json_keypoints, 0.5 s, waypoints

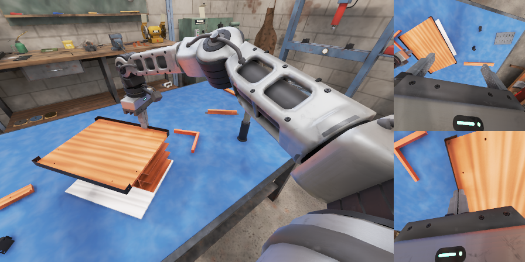R 603 -160 932, 1 1 -100, -61 79 0, 0. L 452 142 1229, 0 0 -100, 0 100 0, 110. Base. Head -35 38. Camera 111 -49 1266, 65 -45 -62, -57 -82 0
{"right": {"points": [602.2, -160.8, 1052.5, 609.0, -168.2, 932.5, 596.5, -152.1, 932.5]}, "left": {"points": [452.0, 142.6, 1348.5, 451.7, 207.5, 1228.4, 451.8, 77.5, 1228.6]}, "base": [0.0, 0.0, 0.000], "head": [-0.611, 0.663]}

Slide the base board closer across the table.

{"right": {"points": [430.4, -158.5, 1052.4, 432.4, -168.4, 932.5, 428.9, -148.5, 932.4]}, "left": {"points": [451.7, 142.3, 1348.7, 451.4, 207.2, 1228.6, 451.5, 77.2, 1228.7]}, "base": [0.1, 0.0, 0.000]}
